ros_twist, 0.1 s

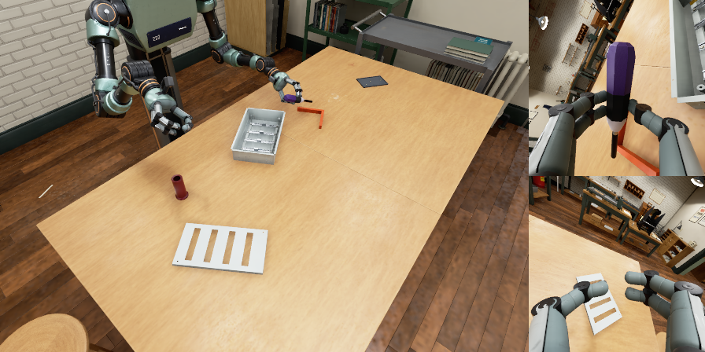R 702 -402 363, 92 -14 -36, 6 -87 49, 20, tips 0 -19 129, 12 18 131, -12 18 131. L 620 251 123, 93 -20 -30, -36 -40 -84, 24, tips 0 22 145, 12 -19 146, -12 -20 146. Base. Camera 1309 -756 877, -46 52 -72, 76 65 -1

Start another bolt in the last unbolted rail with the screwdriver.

right_twist: {linear: {x: 0.000, y: 0.000, z: 0.000}, angular: {x: 0.00, y: 0.00, z: 0.00}}
right_gripper: {position: 0.019}
right_thumb: {thumb_x: 0.000, thumb_y: 0.000, thumb_z: 0.000}
right_index: {index_x: 0.000, index_y: 0.000, index_z: 0.000}
right_middle: {middle_x: 0.000, middle_y: 0.000, middle_z: 0.000}
left_twist: {linear: {x: -0.005, y: -0.003, z: 0.004}, angular: {x: 0.00, y: 0.00, z: 0.00}}
left_gripper: {position: 0.010}
left_thumb: {thumb_x: 0.000, thumb_y: 0.000, thumb_z: 0.000}
left_index: {index_x: 0.000, index_y: 0.000, index_z: 0.000}
left_middle: {middle_x: 0.000, middle_y: 0.000, middle_z: 0.000}
cmd_vel: {linear: {x: -0.024, y: -0.131}, angular: {z: 0.00}}
